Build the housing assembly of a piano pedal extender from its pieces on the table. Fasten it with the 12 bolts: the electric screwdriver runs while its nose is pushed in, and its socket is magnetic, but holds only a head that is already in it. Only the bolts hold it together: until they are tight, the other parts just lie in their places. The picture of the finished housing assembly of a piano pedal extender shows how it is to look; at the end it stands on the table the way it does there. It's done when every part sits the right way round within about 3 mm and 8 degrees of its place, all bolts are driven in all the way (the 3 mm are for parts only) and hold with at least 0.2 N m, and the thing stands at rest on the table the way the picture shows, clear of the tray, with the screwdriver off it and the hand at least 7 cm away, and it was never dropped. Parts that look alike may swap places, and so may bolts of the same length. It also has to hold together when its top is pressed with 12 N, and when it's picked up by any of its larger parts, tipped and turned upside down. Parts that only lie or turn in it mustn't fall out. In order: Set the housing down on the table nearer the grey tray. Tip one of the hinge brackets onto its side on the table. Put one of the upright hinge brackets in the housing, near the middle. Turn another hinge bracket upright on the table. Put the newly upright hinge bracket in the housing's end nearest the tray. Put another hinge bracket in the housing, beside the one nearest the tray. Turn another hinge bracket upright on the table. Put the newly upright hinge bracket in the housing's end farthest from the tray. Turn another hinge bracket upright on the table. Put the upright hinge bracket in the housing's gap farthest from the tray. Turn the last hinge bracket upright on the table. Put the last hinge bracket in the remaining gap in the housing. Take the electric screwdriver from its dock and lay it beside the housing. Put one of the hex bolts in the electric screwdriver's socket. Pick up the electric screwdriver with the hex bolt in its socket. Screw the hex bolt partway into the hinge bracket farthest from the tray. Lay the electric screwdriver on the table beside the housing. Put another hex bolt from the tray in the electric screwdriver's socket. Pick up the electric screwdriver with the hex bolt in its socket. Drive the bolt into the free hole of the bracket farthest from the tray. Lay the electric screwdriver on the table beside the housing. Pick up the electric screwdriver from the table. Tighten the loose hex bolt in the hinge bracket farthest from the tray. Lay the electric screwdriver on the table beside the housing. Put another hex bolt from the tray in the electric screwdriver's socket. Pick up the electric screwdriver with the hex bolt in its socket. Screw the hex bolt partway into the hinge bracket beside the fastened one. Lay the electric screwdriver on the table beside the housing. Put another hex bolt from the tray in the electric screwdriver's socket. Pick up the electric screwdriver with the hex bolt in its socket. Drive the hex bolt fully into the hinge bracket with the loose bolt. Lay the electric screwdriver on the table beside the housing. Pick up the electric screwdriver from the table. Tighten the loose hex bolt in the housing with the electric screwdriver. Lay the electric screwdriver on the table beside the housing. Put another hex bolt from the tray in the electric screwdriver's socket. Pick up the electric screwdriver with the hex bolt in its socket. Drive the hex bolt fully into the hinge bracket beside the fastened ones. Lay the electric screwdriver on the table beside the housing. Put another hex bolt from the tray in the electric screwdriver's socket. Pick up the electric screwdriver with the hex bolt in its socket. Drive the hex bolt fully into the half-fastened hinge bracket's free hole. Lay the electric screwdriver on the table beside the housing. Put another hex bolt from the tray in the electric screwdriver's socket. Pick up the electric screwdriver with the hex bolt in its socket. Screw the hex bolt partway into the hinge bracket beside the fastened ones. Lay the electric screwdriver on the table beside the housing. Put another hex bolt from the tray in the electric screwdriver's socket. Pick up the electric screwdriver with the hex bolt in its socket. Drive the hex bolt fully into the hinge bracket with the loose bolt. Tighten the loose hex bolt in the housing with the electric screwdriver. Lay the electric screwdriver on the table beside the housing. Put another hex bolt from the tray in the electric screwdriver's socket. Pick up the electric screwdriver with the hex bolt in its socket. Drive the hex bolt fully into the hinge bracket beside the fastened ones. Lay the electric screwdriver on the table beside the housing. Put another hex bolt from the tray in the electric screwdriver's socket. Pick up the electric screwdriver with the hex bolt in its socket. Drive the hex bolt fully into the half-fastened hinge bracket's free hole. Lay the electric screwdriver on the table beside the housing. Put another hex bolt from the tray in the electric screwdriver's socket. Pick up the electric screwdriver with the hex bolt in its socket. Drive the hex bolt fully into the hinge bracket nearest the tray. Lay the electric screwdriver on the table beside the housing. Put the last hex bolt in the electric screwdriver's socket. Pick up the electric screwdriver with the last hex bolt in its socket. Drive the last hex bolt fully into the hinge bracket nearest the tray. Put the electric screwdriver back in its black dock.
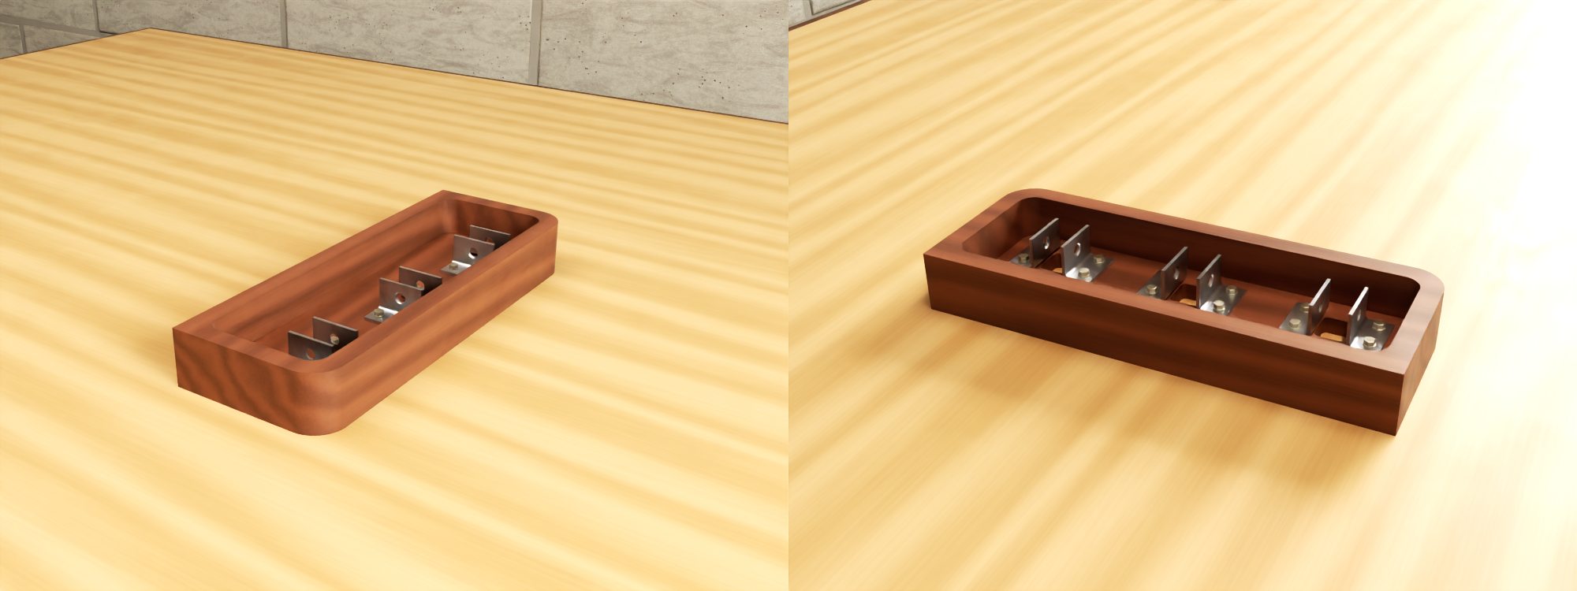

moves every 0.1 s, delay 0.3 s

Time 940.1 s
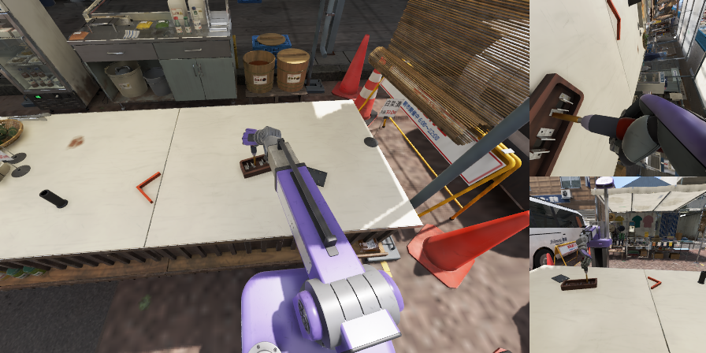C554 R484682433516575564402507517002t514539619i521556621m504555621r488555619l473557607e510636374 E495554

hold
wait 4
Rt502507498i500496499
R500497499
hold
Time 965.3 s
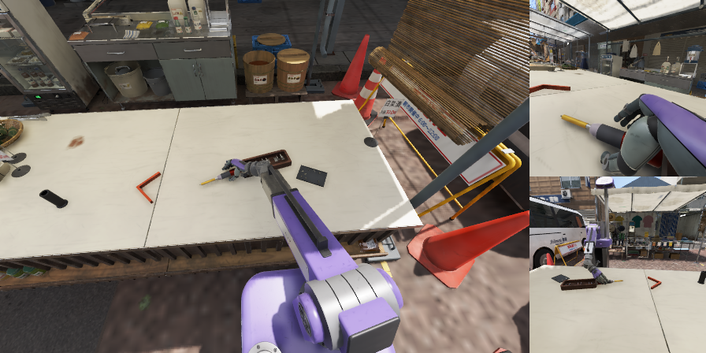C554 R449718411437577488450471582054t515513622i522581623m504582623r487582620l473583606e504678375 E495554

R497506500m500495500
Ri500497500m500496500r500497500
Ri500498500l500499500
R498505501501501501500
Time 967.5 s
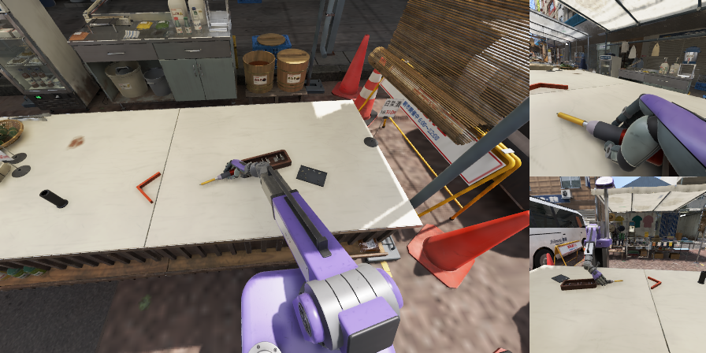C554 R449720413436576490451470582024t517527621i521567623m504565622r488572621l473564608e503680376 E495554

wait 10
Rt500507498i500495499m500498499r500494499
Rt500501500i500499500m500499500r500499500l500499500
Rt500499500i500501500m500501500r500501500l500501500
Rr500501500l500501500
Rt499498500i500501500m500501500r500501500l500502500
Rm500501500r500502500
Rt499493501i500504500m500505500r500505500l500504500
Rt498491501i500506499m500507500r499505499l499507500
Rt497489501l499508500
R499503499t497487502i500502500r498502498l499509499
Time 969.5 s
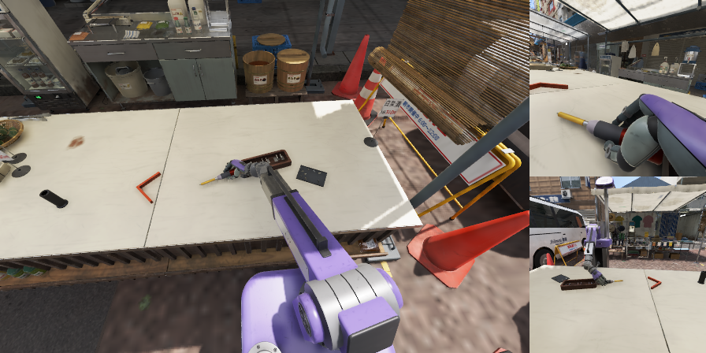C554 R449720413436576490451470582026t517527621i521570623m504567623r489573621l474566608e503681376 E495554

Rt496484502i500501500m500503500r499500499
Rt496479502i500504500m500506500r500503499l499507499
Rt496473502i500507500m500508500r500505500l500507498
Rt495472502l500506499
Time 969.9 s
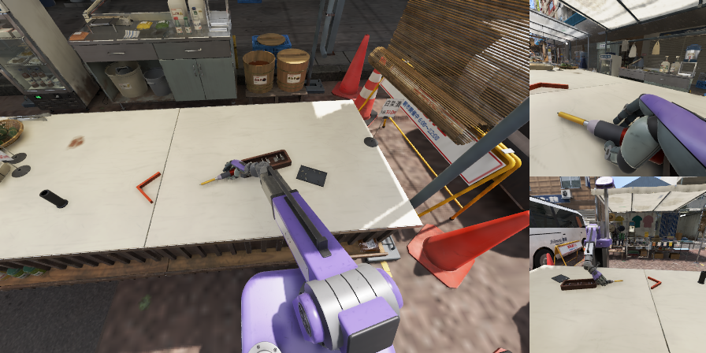C554 R449720413436576489451471582033t517527619i521575623m504574623r488578620l473574608e503681376 E495554

Rt495471501
Rt493471500l500501500
Rt492470500
Rt491471499
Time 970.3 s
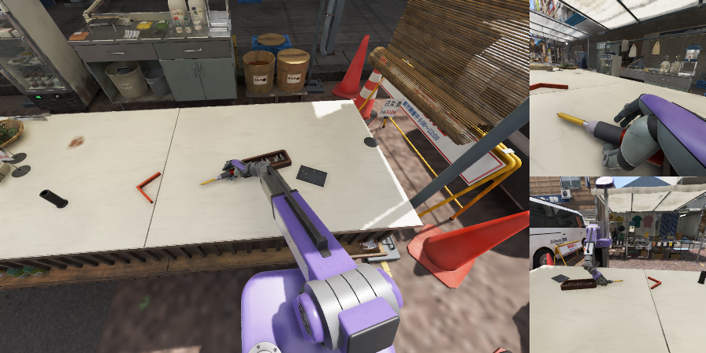C554 R449720413436576488451471582045t518521620i521581623m504581623r487582619l473582606e503680376 E495554

Rt491471498
Rt490471497
Rt490474497
R500500497t489476497
R500490497501499500500t490482498
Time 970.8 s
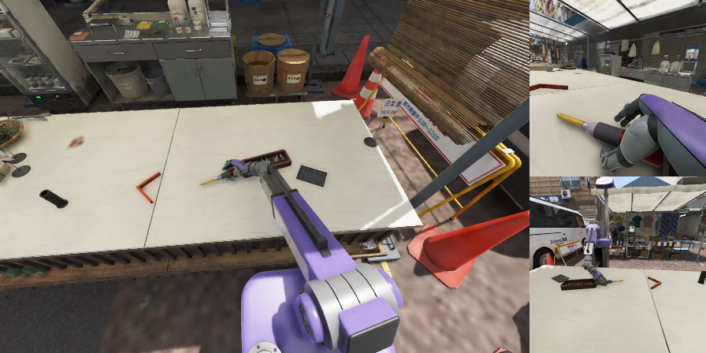C554 R449719413436576488451472582050t519517621i521582623m504582623r487583619l473584606e503680377 E495554

R498483496500497502500t490486498
R496480494499494505500t492493498
R496483494498494506500t501504502
R498490496499496505500t505509503
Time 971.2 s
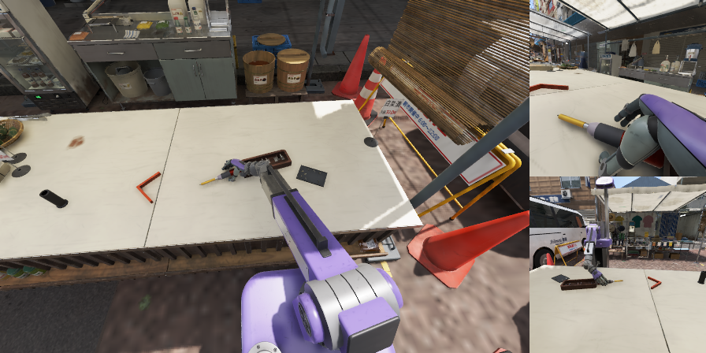C554 R449718413436576488450472582061t516507620i521582623m504582623r487583619l473583606e503679376 E495554

Rt506512503
Rt504510501
hold
hold
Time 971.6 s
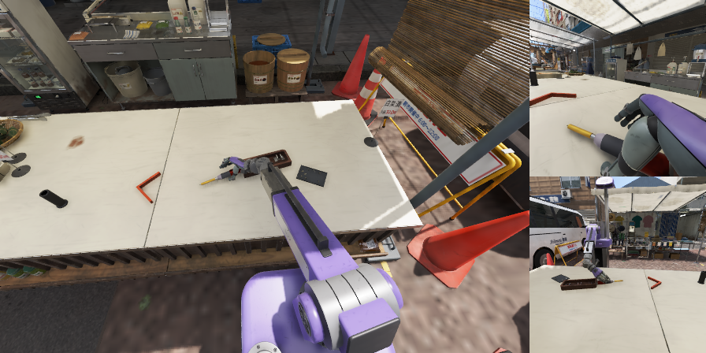C554 R447712411433572483447470579064t511503621i521582623m504582623r487583619l473583606e504676377 E495554

hold
hold
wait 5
R501502500
R501508502
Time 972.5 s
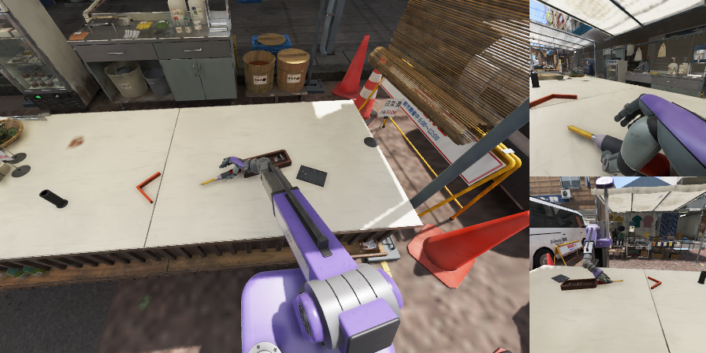C554 R447712411433572482447469579054t515513622i521582623m504582623r487583619l473583606e504676377 E495554

R501515503
R500518504499500500500
R499518504
R498516504
R498514502
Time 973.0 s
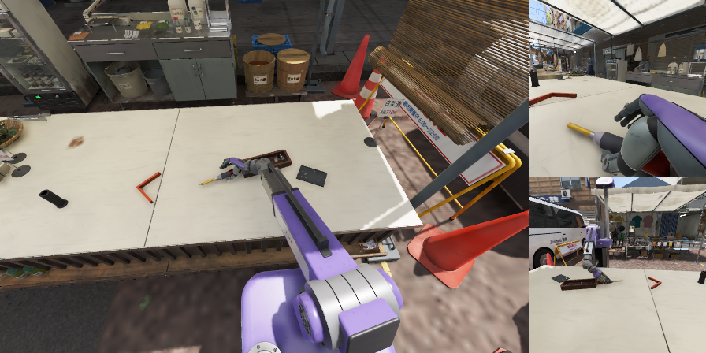C554 R447715411433572482447469579054t515513622i521582623m504582623r487583619l473583606e504679378 E495554

R497514502t494498501
R496513501t492499501i500496500m500497500r500497500l500497501
R496511500t491500502i500494500m500495500r500495500l500495501
R496509500t490503502i500491500m500492500r499492500l500493501
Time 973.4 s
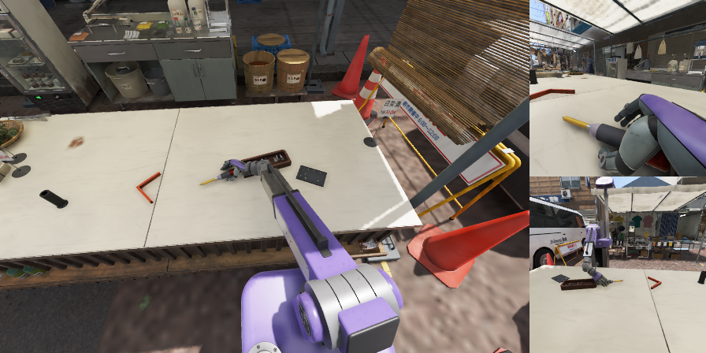C554 R447720413433571481447471579052t522515620i521582623m504582623r487583619l473583606e503684381 E495554

Rt490506502i500495500m500495500r499488500l500491501
R495508499t490508501i500494500m500494500l499491501
R496509499501500500500i500495500m500493500r499488500l499491501
R496509498t490507500i500493500m500490500r499488500l499489501
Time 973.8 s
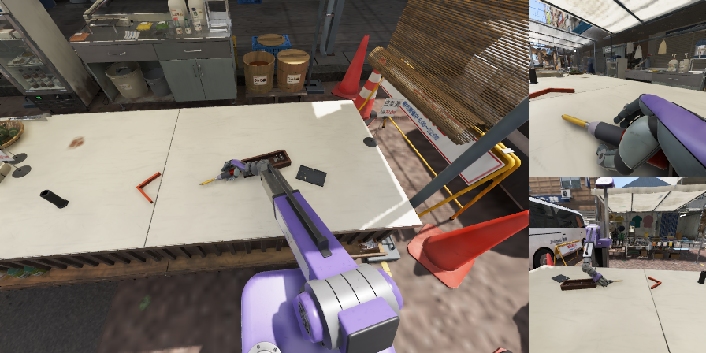C554 R450719416433571480446471579045t525517621i521577623m504577623r489583619l473580607e507682385 E495554

Rt491494500i500492500m500489500r499488500
Ri500495500m500495500r499495500
Rt491494500i500495499m500495500r499494499
R497509497i500494499m500495500r499493499
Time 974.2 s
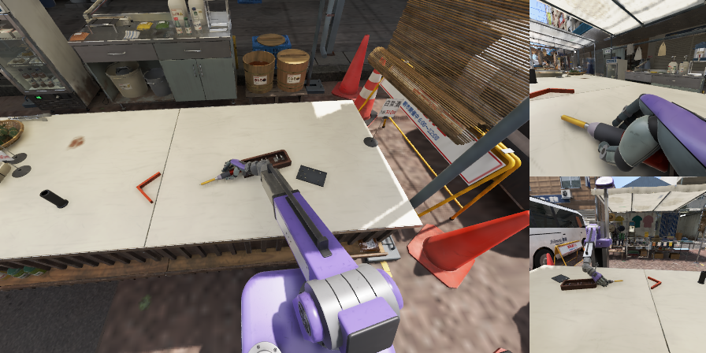C554 R447720414432572483447469579032t525522622i521569623m504569623r488580620l474576607e503684382 E495554

Rr499494499l498498500
Ri500502500m500495500r500495500
Rm500494500r500495500
hold
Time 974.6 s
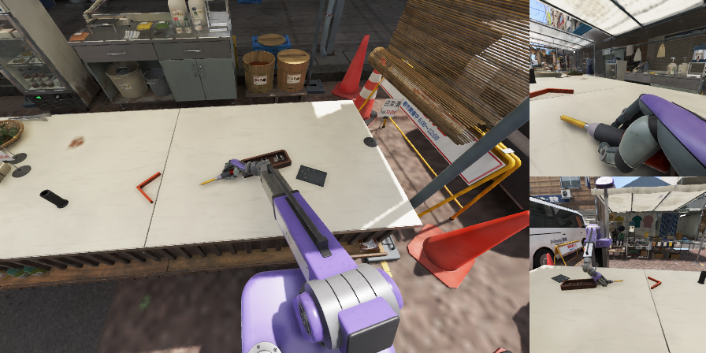C554 R447720414432572484447468579026t524521621i521563623m504561623r488579620l474574608e503684381 E495554

Rm500493499r500494500
Ri500502500m500492499r500494499
Rt493504500i500499500m500496498r500491499l499497500
Rt493510498i500496499m500494497r499488499
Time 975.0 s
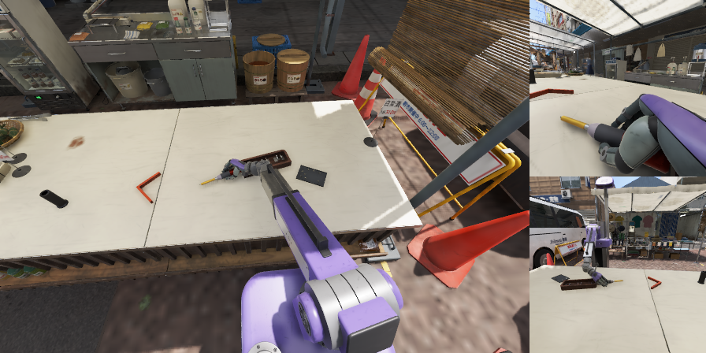C554 R446720414432571483447468579027t523520621i521565623m504559624r488577620l474573607e503684381 E495554

R498510497t494514497i499493498m500493496r499486500l499496500
Rr499482500
Rt495512497i500493499m500493497r499479499
Ri500493499
Rl499498500
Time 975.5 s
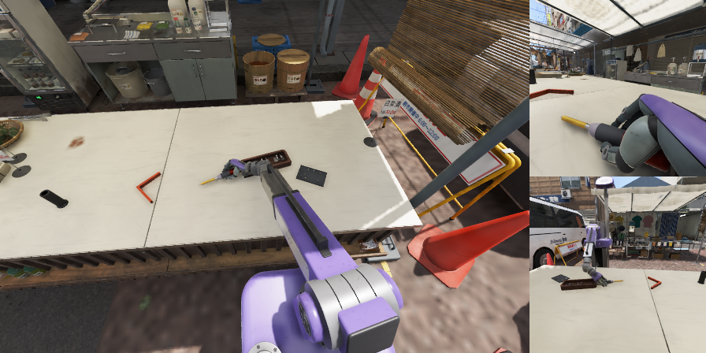C554 R447720414432571484447468579023t521523621i521564622m504558624r488576620l473573607e503684381 E495554

Rt496510498i500494499
Rt496508498i500495499m501494498l500498500
Rt498505499i500497499m501497499r500488499l500499500
Rt500501500i500499500m500499500r500498500l500501500
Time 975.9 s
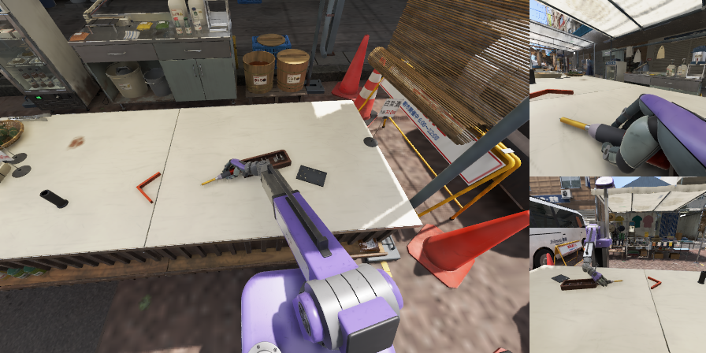C554 R447720415432572485448467578022t520524621i521563623m503557623r488575623l473569607e503684381 E495554

Rt500499500i500501500m500500499r500501500
Rm500500499
Rt499497500i500500499m500500499r499501500l499501500
Rm500500499r499501500l499501500
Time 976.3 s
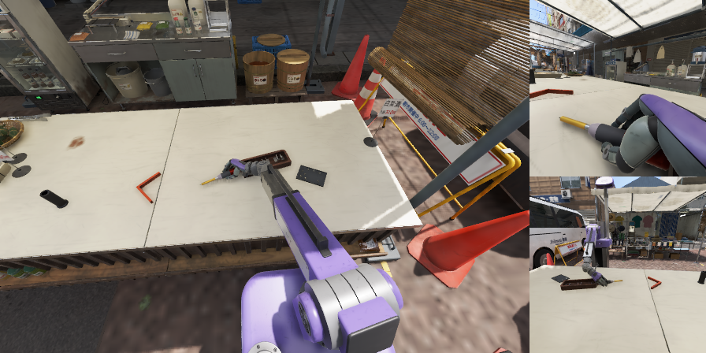C554 R447720415432572485448467579023t521524621i521564623m504558624r489575623l474569607e503684381 E495554

Rt498493501i500503500m499503500r499504499l498504500
Rt496489501i500507500m500508499r498502498l498504500
Rt494486502i500509500m500512499r498504498l497506500
Rt492484502i500505500m500516499r497502498
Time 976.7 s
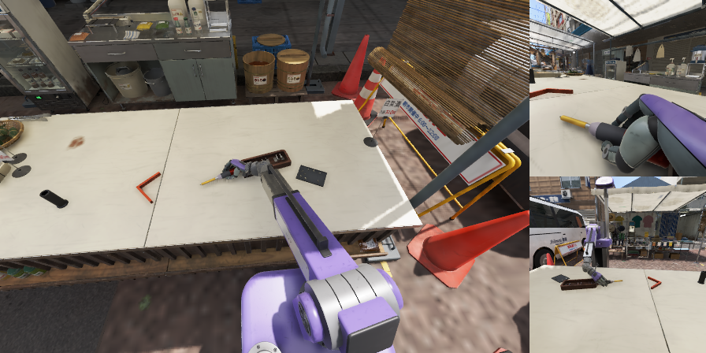C554 R446720412432572485448468579024t521524620i521567622m504560623r490577622l475571607e502684379 E495554

Rt491480503i500504501m500511500r497501498l497505500
Rt490474502i500505500m500509500r497503498l497508498
Rt489469501i500507500m500507501r497505499l498508498
Rt488466500r497505499l498509497
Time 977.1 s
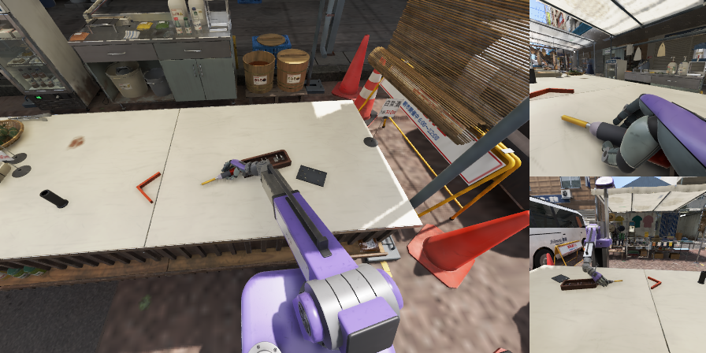C554 R447720414432572483447469579034t520524619i521575623m504571622r489579620l474577607e503684381 E495554

Rt492479502r500502501l500502499
Rt494483502i500499500m501500500r501499501l501498500
Rt495489502i500494500m500497500r502494501l501493502
Rt495501501i499487499m500493499r501490501l501491502
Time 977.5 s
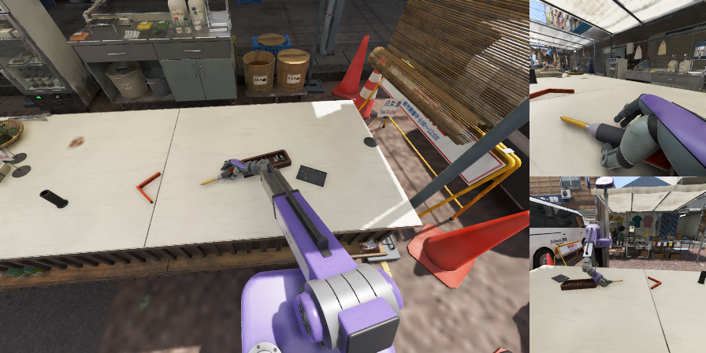C554 R447720414432571481447470579045t520521620i521581623m504581623r486583618l471586605e503684382 E495554

Rt496515497i499484498m500491498r500498501l501500500
Rt496511499i500486498m500491498r500489500l500493501
Rt495506499i500491499m500492499r500487500l500492501
Rt495496501i500496500m500495500r499483500l500488502
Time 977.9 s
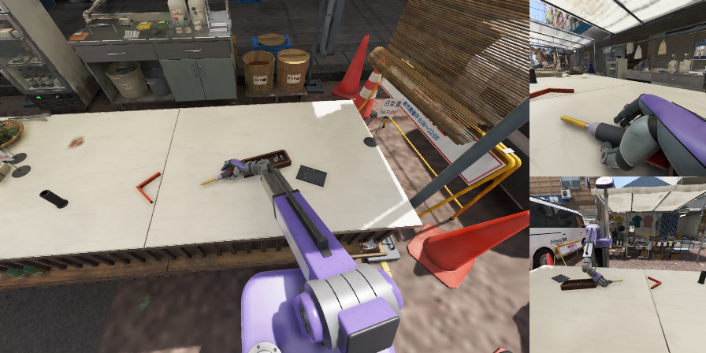C554 R447721414433571481447470579040t521523620i521576623m504579623r488584619l472582606e503684382 E495554

Rt494487503i500501501m500500502r499482500l499488501
Rt494485503i500503501m500503502l499490501
hold
Rt495488502i501505500m500505500r500489499l498498500
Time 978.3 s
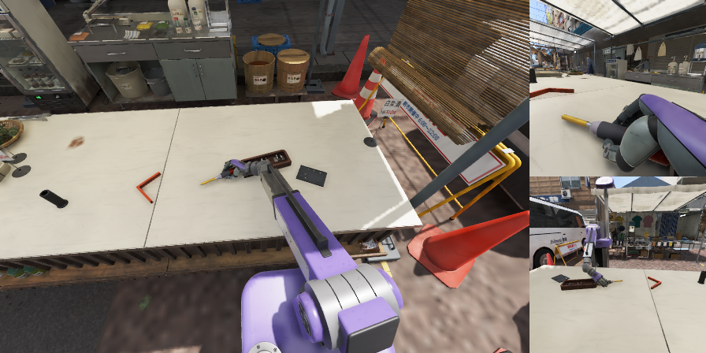C554 R447721414432572483447469579026t521527619i520567622m504569621r488583620l473578607e503684381 E495554

Rt495489502i500511500m500510500r500502498l498510498
hold
hold
Ri500503500
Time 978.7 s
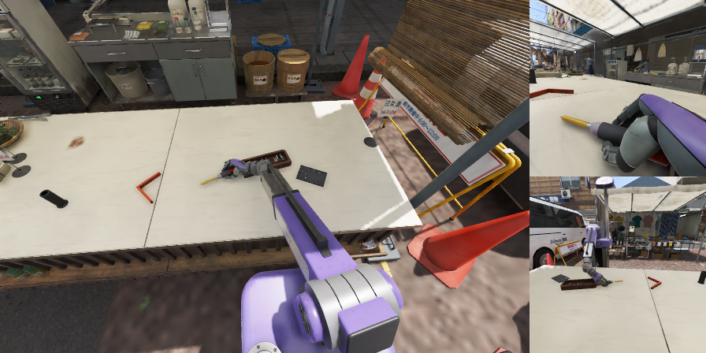C554 R447720415432572483447468579032t520524620i521571623m504572623r488580621l474574608e503684382 E495554

Rm500501500l500501500
hold
hold
hold
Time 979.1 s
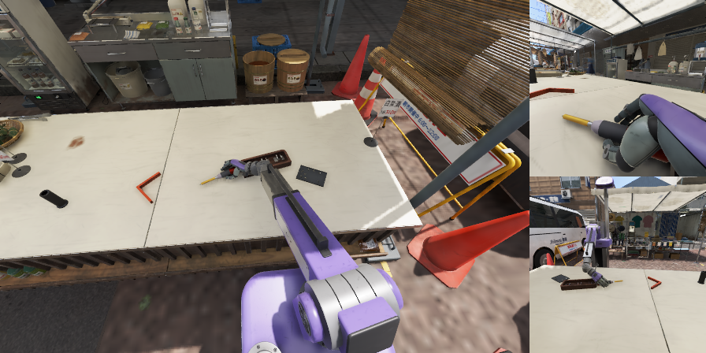C554 R447721414433572482447469579039t521527619i521581623m504581623r488584619l472584606e503684382 E495554

hold
hold
hold
hold
hold
